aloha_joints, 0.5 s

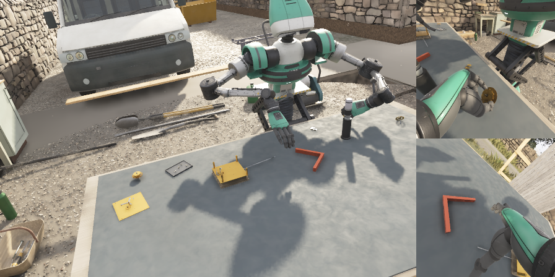R joints 53 72 -50 121 48 -66 50, 512 -268 858, 0 0 -100, 100 0 0, 96, tips 15 -36 106, 21 130 107, 4 130 108, -13 131 104, -30 124 85. L joints 57 47 -57 87 112 -106 -52, 361 194 818, -63 15 -77, 25 97 -2, 19, tips 15 -24 124, 15 -71 126, 6 -45 63, -10 -43 56, -22 -42 51. Torso joints 204. Base. Camera 1608 -823 1563, -86 17 -47, 26 96 -14
[0.992, 0.815, -0.989, 1.525, 1.961, -1.853, -0.904, 0.20, 0.015, -0.024, 0.124, 0.015, -0.071, 0.126, 0.006, -0.045, 0.063, -0.010, -0.043, 0.056, -0.022, -0.042, 0.051, 0.927, 1.250, -0.880, 2.112, 0.841, -1.153, 0.870, 1.00, 0.015, -0.036, 0.106, 0.021, 0.130, 0.107, 0.004, 0.130, 0.108, -0.013, 0.131, 0.104, -0.030, 0.124, 0.085, 0.204, 0.000, 0.000, 0.000]

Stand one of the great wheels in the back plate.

[1.000, 0.817, -0.982, 1.530, 1.970, -1.863, -0.892, 0.04, 0.015, -0.039, 0.121, 0.017, -0.053, 0.121, 0.006, -0.045, 0.063, -0.010, -0.043, 0.056, -0.022, -0.042, 0.051, 0.927, 1.250, -0.880, 2.112, 0.841, -1.153, 0.870, 1.00, 0.015, -0.037, 0.107, 0.021, 0.130, 0.107, 0.004, 0.130, 0.109, -0.012, 0.131, 0.104, -0.030, 0.125, 0.084, 0.204, 0.000, 0.000, 0.000]
